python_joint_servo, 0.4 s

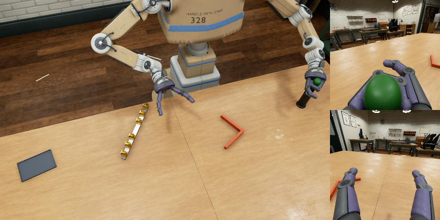R joints 34 66 -74 128 46 -33 134, 500 -300 195, 98 17 -8, 17 -98 0, 126, tips 0 -75 146, 0 74 147. L joints 31 54 -35 88 -10 7 146, 601 324 162, 86 -49 -12, -50 -87 -2, 0, tips 0 4 141, 0 18 61. Torso joints 429. Base. Camera 1154 -553 1131, -56 17 -81, 29 96 1
right.servo_j([0.596, 1.157, -1.295, 2.229, 0.798, -0.581, 2.340])
right.gripper.move(0.126)
right.move_thumb(0.000, -0.075, 0.146)
right.move_index(0.000, 0.074, 0.147)
left.servo_j([0.533, 0.935, -0.611, 1.533, -0.172, 0.130, 2.540])
left.gripper.move(0.000)
left.move_thumb(0.000, 0.004, 0.141)
left.move_index(0.000, 0.018, 0.061)
torso.move(0.429)
base.move(0.000, 0.000, 0.000)

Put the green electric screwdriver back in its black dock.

right.servo_j([0.596, 1.157, -1.295, 2.228, 0.796, -0.581, 2.342])
right.move_index(0.000, 0.074, 0.146)
left.servo_j([0.537, 0.937, -0.613, 1.536, -0.180, 0.121, 2.543])
left.gripper.move(0.110)
left.move_thumb(0.000, 0.070, 0.147)
left.move_index(0.000, -0.067, 0.149)
